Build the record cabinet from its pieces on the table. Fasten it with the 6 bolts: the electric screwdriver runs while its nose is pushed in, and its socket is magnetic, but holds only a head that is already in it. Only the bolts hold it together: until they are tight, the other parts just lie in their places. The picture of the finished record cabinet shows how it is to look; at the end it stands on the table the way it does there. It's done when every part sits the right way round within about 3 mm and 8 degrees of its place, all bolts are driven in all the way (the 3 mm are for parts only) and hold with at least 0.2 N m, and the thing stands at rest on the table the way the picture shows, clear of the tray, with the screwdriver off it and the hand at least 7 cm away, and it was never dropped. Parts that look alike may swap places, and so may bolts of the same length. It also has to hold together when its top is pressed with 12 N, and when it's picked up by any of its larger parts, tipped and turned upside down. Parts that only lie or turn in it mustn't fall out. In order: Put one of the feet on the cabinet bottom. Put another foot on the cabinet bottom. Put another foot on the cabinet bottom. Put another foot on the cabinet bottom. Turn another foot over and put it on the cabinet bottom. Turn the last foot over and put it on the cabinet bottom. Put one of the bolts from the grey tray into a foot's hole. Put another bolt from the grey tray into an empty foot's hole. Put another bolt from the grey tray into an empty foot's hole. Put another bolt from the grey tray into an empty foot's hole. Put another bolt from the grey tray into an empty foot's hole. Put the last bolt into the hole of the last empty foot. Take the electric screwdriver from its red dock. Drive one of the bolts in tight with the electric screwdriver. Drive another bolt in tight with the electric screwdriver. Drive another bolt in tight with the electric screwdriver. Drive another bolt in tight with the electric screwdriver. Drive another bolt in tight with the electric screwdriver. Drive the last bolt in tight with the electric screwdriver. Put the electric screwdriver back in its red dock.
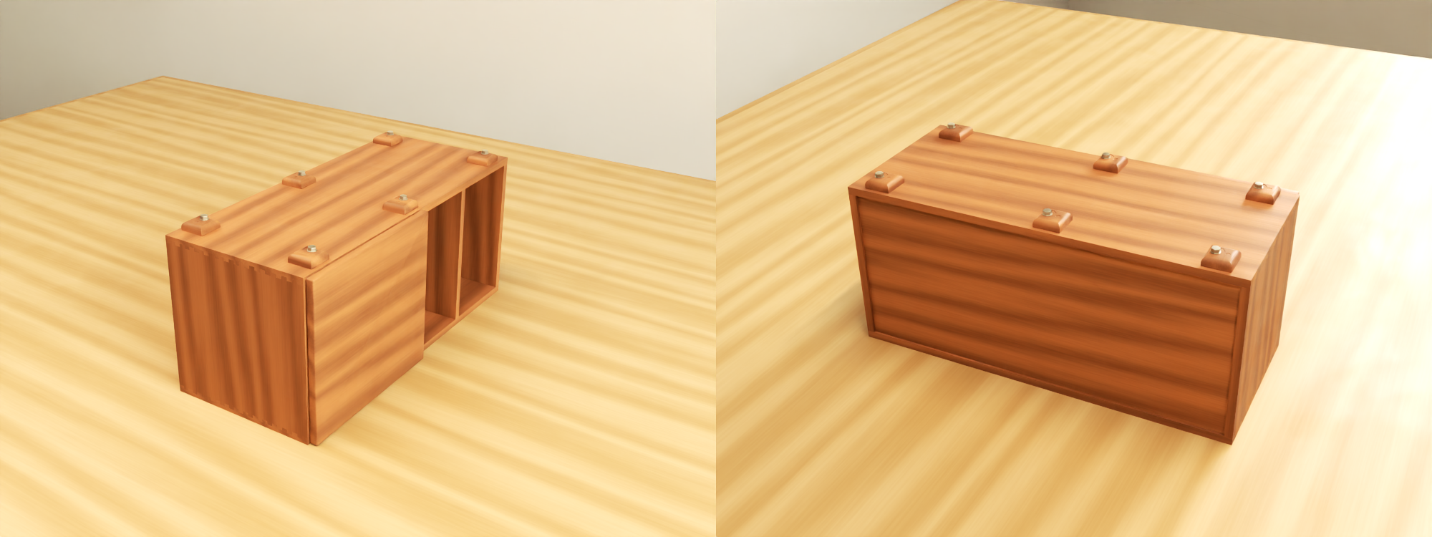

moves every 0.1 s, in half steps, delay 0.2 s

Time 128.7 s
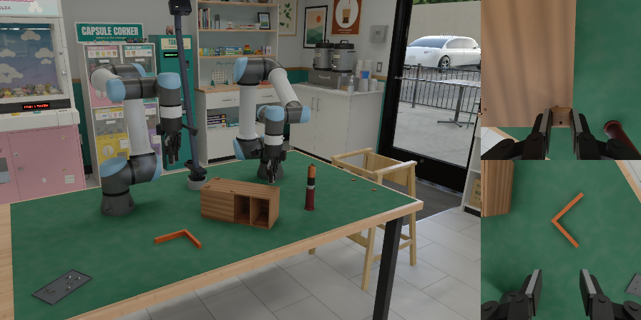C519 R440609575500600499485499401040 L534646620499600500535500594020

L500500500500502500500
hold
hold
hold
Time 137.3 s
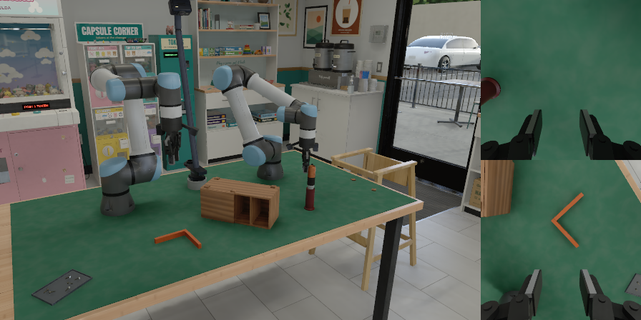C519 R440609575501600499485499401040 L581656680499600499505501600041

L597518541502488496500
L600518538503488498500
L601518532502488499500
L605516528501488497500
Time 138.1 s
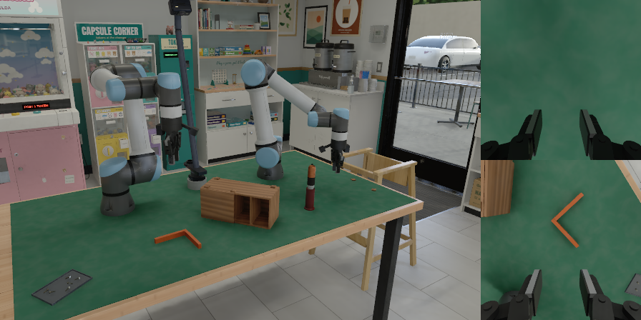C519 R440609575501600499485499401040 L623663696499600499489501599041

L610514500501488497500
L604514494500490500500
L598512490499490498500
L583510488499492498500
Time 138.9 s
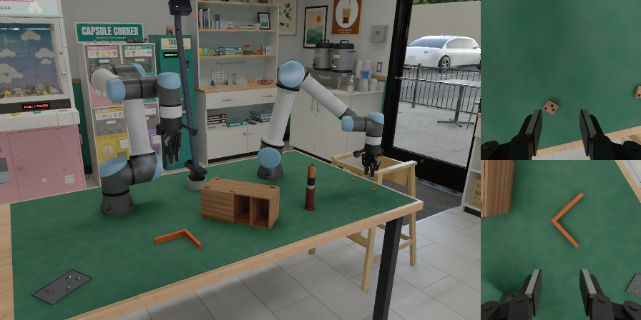C519 R440609575500600499485499401040 L664667696499600500474500597041

hold
hold
hold
L500500500500498500500
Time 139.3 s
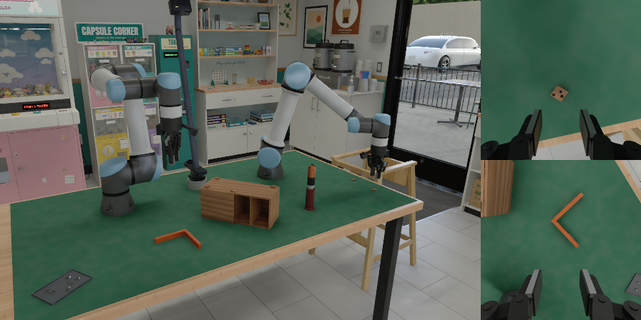C519 R440609575500600499485499401040 L669668694500600499472500596041

hold
hold
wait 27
L500500500500500500494
L500502500500496500500
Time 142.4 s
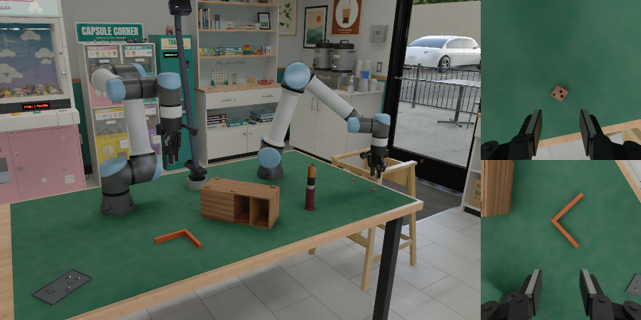C519 R440609575500600499485499401040 L669668694500600499472501596041

L499506498500488500500
L500512496500476500500
L499516494500466500500
L498522492500454500500
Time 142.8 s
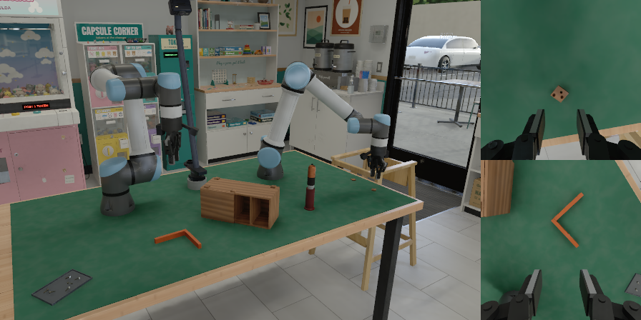C519 R440609575500600499485499401040 L669669694500600499466501594035

L498528492500446500500
L497530490500442500500
L498528492500442500500
L498528492500446500500
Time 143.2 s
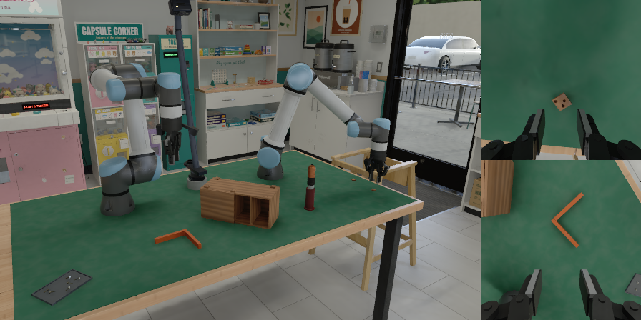C519 R440609575500600499485499401040 L669674692500600499435500576035

L499526494500452500500
L500520496499460498500
L499516498501468497500
L499516498502478499500
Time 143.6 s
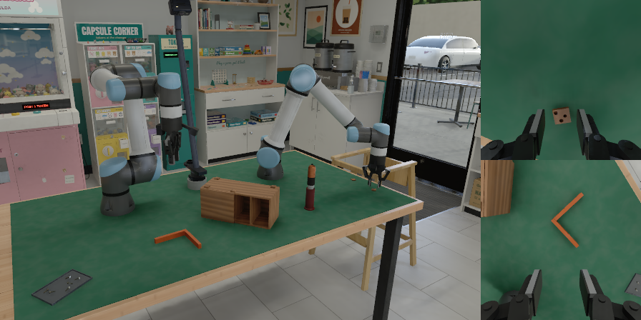C519 R440609575500600499485499401040 L669680691500600499411500545035

L500516500500490500500
L500510500
L500504500500500500500
hold
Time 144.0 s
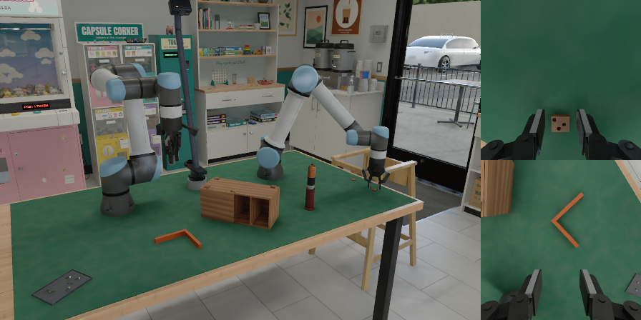C519 R440609575500600499485499401040 L669683690500600500406500533035

L500500500
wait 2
L500502500
L500506500
L499508498
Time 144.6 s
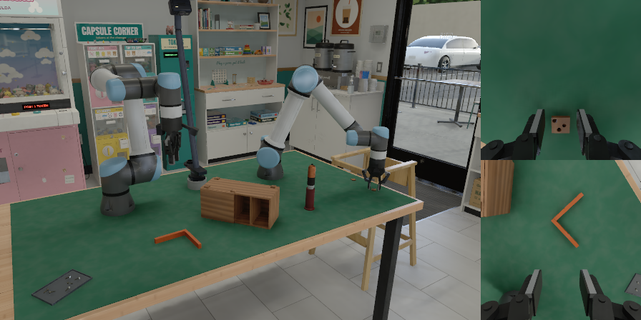C519 R440609575500600499485499401040 L669684690500600500406500533035

L500508500
L500506500
L500506500
hold
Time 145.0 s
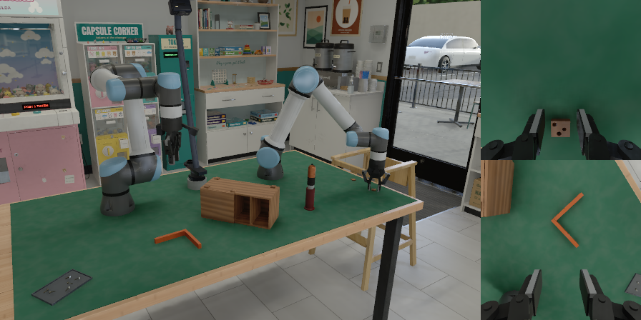C519 R440609575500600499485499401040 L669685690500600500406500533035

L500504500
L500504500
L500504500
L500500500
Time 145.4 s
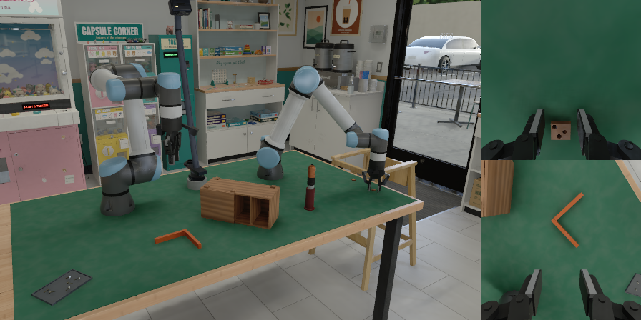C519 R440609575500600499485499401040 L669686690500600500406500533035

hold
hold
hold
hold
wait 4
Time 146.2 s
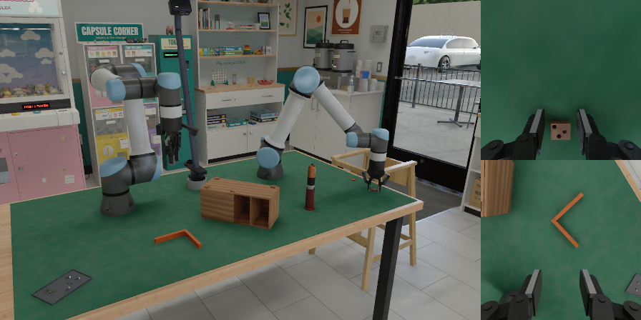C519 R440609575500600499485499401040 L669686690500600500406500533035

L500500500500500500489
R510500506500506496500
R523498512501516490505 L502502499500500500494
R538498522503526485500 L500502500
R554498531503536477500 L500502500500500500495
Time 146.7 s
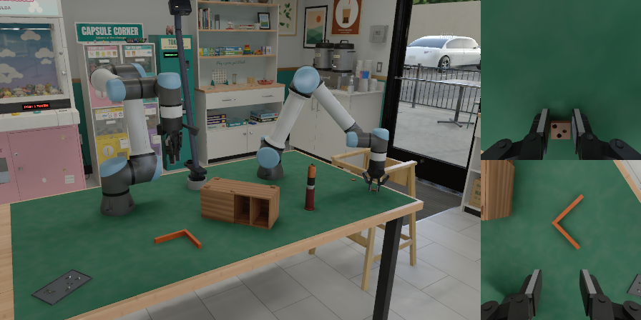C519 R442609576503600499482500402041 L668686690500600500406500533022

R567496538507544471500
R578496543511550466500 L500502500499500498493
R583496545516552463500 L500490500499500498504
R587496547519554461500 L500476500500500500500
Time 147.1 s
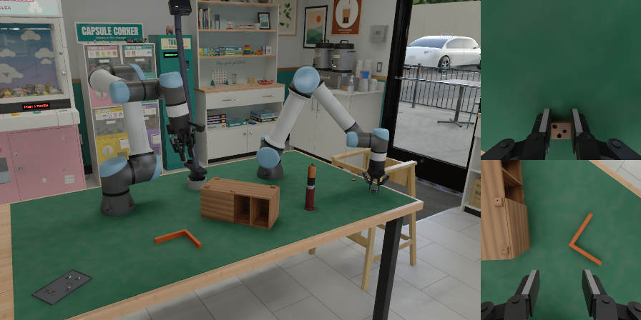C519 R454609583519598500456509411045 L669686690500600500406500533020

R587496547522554462500 L498456497499498507500
R587496547525552463500 L492442491500494516500
R586496546528548461500 L476438470499490523500
R586496546531546462500 L455446445501486530500
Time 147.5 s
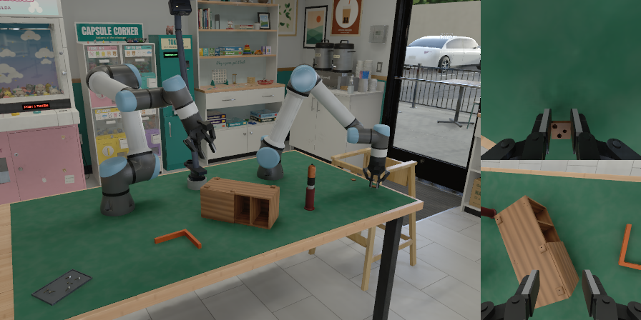C519 R473608593544590501430535437045 L668679690498600499405498532020

R584496547536544461500 L441460428503486533500
R585498544538542462500 L434472425503486537500
R585498544540538461500 L430478425503486537500
R586500543543536462500 L428478426503484537500
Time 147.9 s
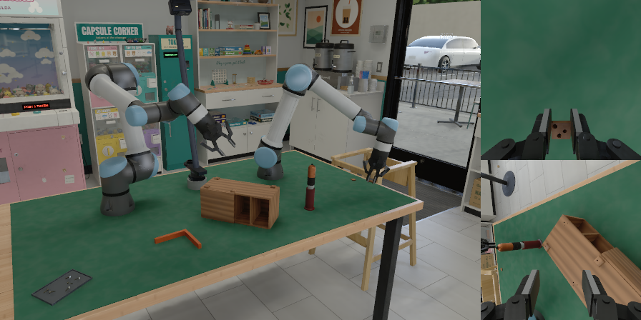C519 R491607602566575501428564475045 L658669678477597500405478522020

R586500543546534463500 L426476427505484536500
R587502540547532462500 L423474429506486538500
R582502534546526464500 L423468433507486537500
R576506528544520468500 L422466436507486537500
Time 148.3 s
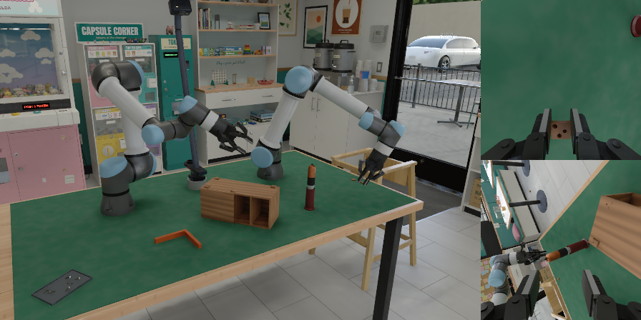C519 R510607612583555501446582516045 L642664662453588499412454511020

R564508519534514474500 L422462439507486537500
R553512512521508481500 L421462441507488537500
R541512504512504489500 L417460443510488538500
R531510501 L417460446510488538500
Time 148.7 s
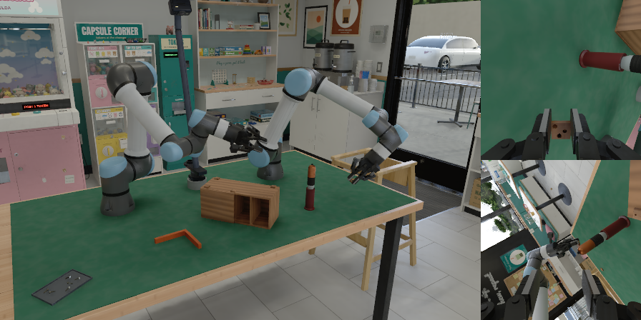C519 R525608617593537501466582546045 L625656649432574498426432499020

R516506500 L415460447510490538500
L419458450512492537500
R502500499 L417458451513492539500
L415458452513492539500
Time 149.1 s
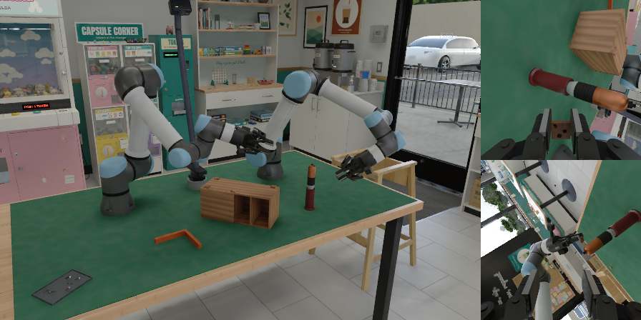C519 R530610617594534502469581549045 L608647637416554498446417489020

R500500500 L413458453515492538500
L414458457514494536500
L412458458515494538500
L411458461515496538500
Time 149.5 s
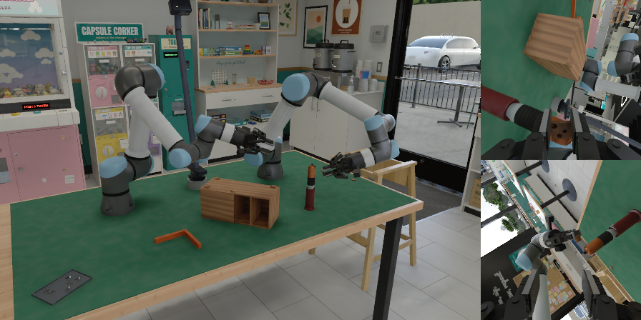C519 R530610617594534502470582549045 L589639627405532498470407477020

L411458465515498538500
L411458468514498536500
L409460469514498536500
L408460472515500538500
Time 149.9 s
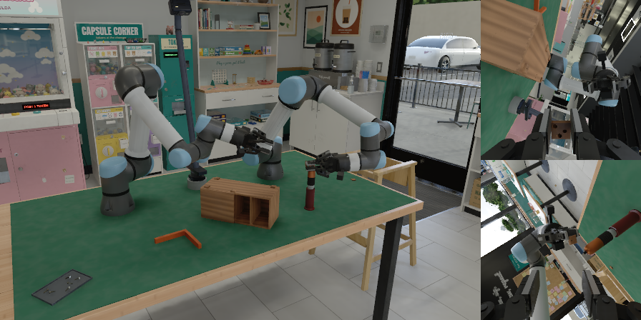C519 R530610617594534502470582549045 L570629619400506498495406467020

L415464477515500535500
L420466481513500532500
L432472486510502526500
L443476489508502523500
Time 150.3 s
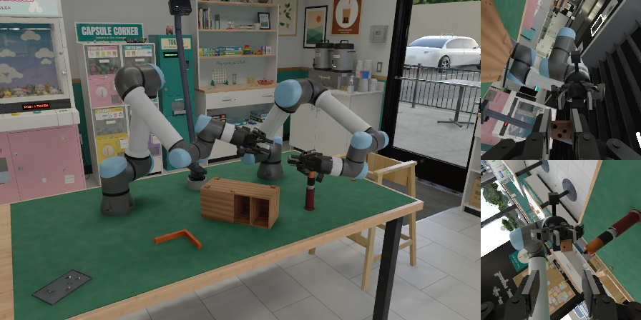C519 R530610617594534502469582549045 L551621614402482497517411457020

L458484491508502518500
L468488495505502513500
L485494497502500508500
hold
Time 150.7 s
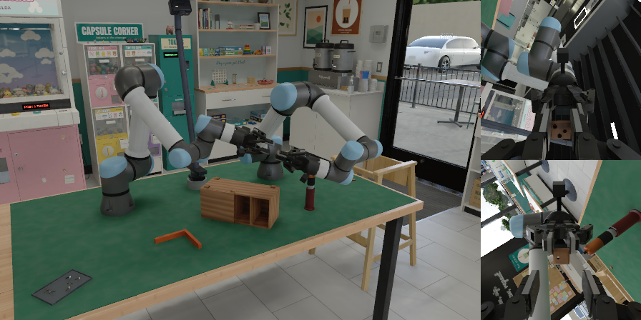C519 R530610617594534502470582549045 L539616612405468498529418451020

hold
L500500500
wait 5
R502500499500500500485
R506502499
R511506499
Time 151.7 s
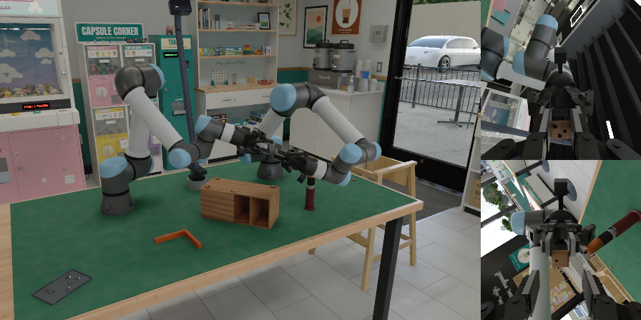C519 R530610617594534502470582549045 L538616612406466497531418451020

R511506499
R511506499
R510504501
R508502502
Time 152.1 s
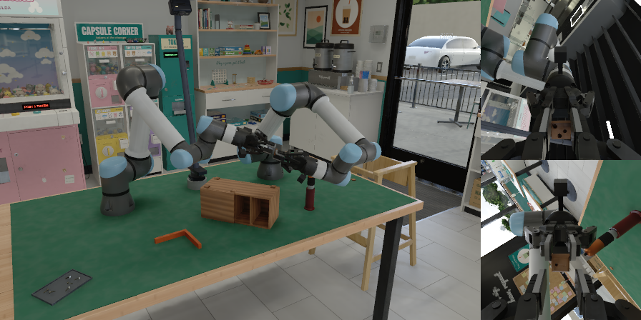C519 R532611617594534502469582549030 L538616612406466497531418451020

R507502501
R506502499
R504502500
hold
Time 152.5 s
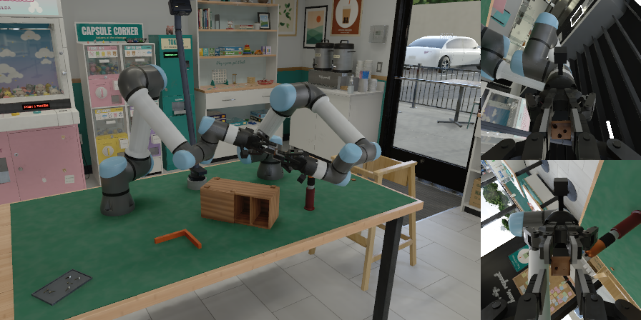C519 R534611617594534502470582549030 L538616612406466497531418451020

hold
R500500500500500500493
hold
R500500500500500500496
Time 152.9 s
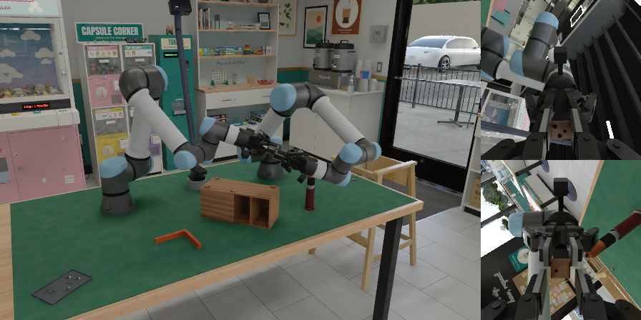C519 R535611617594534502470582549030 L538616612406466497531418451020

hold
R500500500500500500493
hold
hold
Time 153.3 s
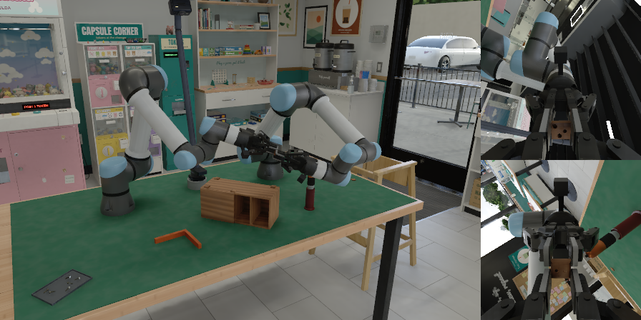C519 R535611617594534502470582549020 L538616612406466497531418451020

R500500500500500500504
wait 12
L500500500500500500515
L500500500500500500512
hold
hold
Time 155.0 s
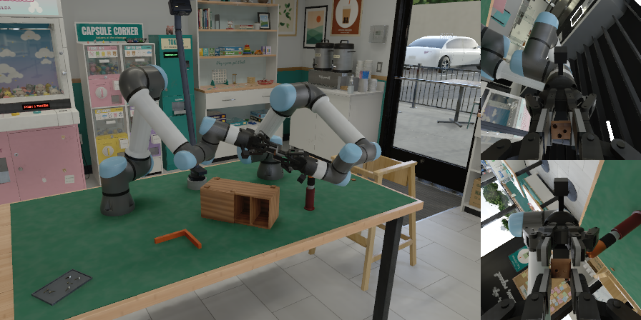C519 R535611617594534502470582549020 L538616612406466497531418451036

hold
R492496502 L506504499
R481490504 L518510499
R467492507499500510500 L537516497502502496500
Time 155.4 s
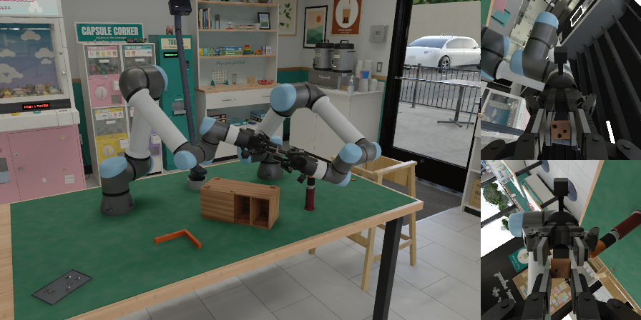C519 R534611617594534502470582549020 L538616612406466497531418451032

R457500513497498527500 L554522497506502490500
R444516523493498545500 L573526500510502481500
R436536529492498560500 L585528504515504473500
R434552533492496567500 L595526513517504470500
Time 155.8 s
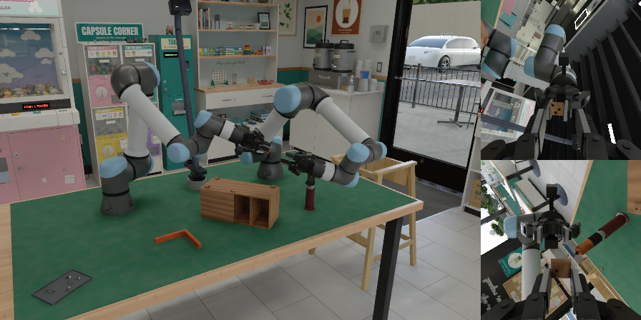C519 R527611619589545502460578548020 L548620611404471497526418448032

R436562534494494570500 L596526519519502469500
R442570535494494570500 L598524527518500467500
R448574534494494570500 L595522534518500467500
R457574529495494567500 L593522539518500467500
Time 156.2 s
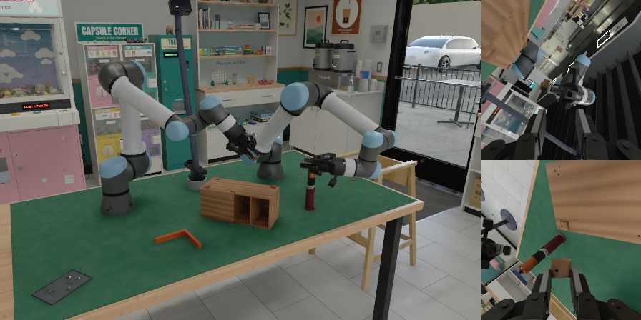C519 R513623626559581502426553542020 L568626614400493497508422438032

R464568522497494559500 L589524544518500467508
R474560515498494549500 L587528547518498467500
R484550509498496540500 L585530553518498467500
R494540506500498528500 L583532557516496468500
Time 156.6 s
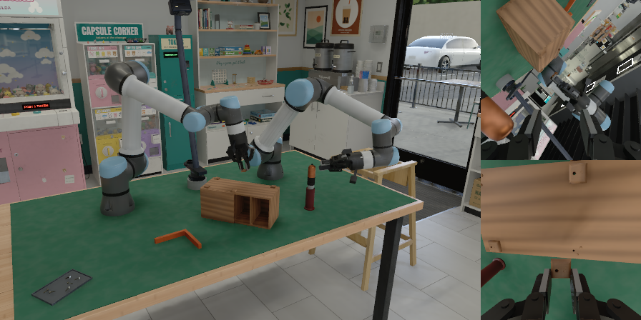C519 R504638632517598500408516537020 L589631623401517497491432428040

R498530501501500513500 L579532563516496468500
R500518500500500504500 L576530565518494467500
L575530568518494467500
L573530571515492466500
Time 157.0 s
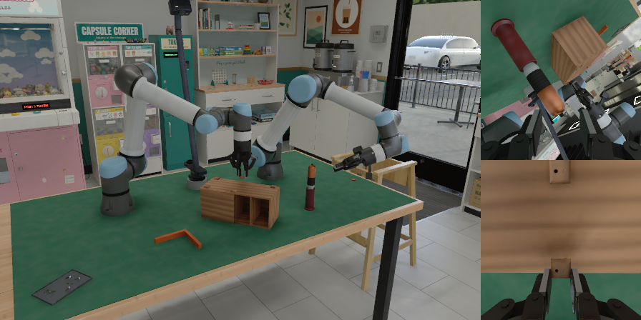C519 R503646633500600500406500535020 L607638635408539497480445419040

L569530573515492466500
L564530576515492466500
L563532579515492466500
L559530579515490466500
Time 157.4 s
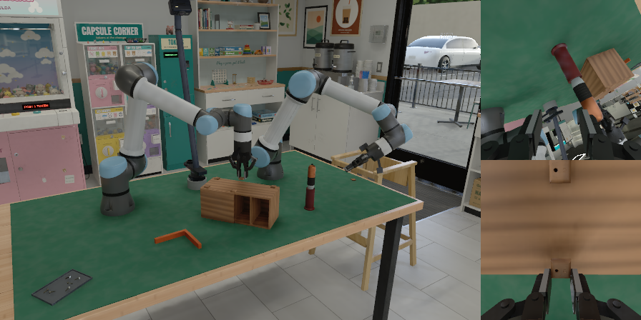C519 R503646633500600500406500535020 L623644651420559497474460412040

L556530583515488466500
L553530585512488465500
L548528588511488466500
L543526588511488466500
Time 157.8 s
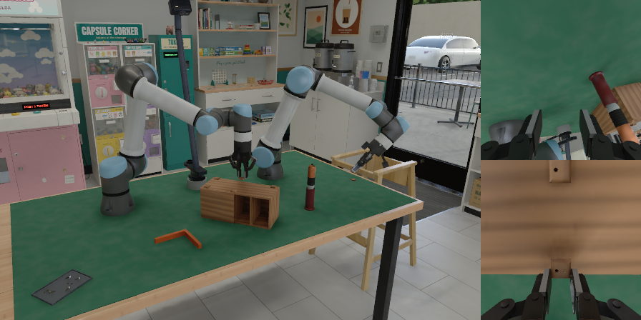C519 R503646633500600500406500535020 L636651669436577497475476406040

L540528590511486466500
L536530597511486466500
L531530595509486467500
L527528595508486466500
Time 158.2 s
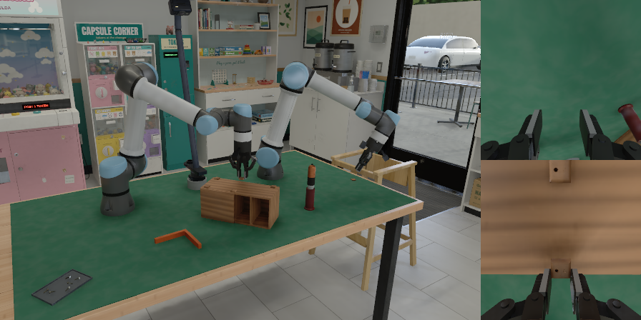C519 R503646633500600500406500535020 L646657688456590497482488402040

L522530600508484466500
L518526596506484467500
L512524590506486469500
L507518577506490474500
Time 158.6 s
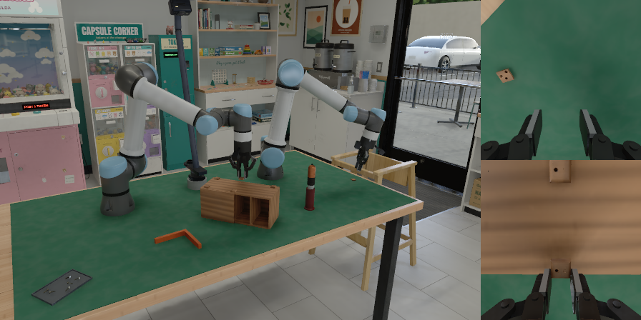C519 R503646633500600500406500535020 L652663709478598498492496400040

L503516563504490479500
L501512550502492483500
L498510538502494487500
L497506523502498492500
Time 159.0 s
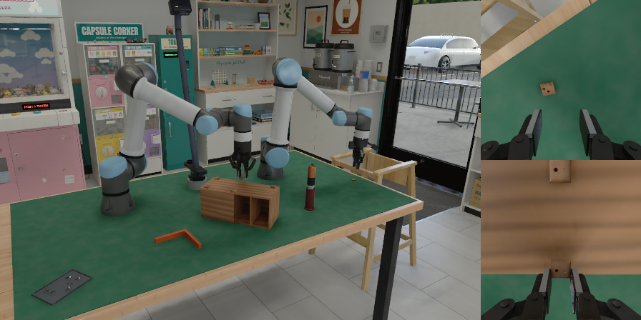C519 R503646633500600500406500535020 L654667725495600499501499400040

hold
hold
L500500500
hold
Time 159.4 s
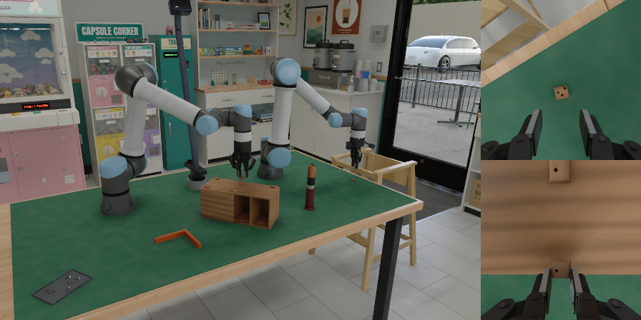C519 R503646633500600500406500535020 L653668729501600499502499400040

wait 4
R501504502
R502506503
R502508503
R502508503
R502508503
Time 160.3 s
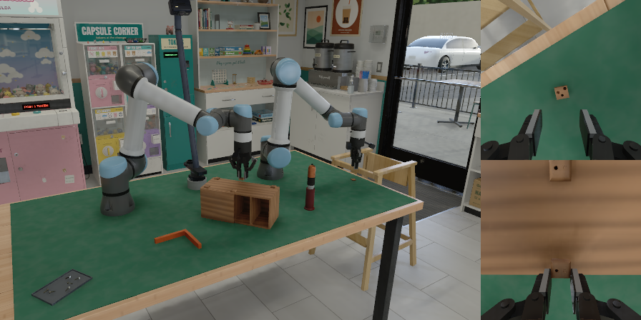C519 R503647633500600500406500535020 L653668729500600500502500400040

R503506505
R501506506
R500508504
R501508502
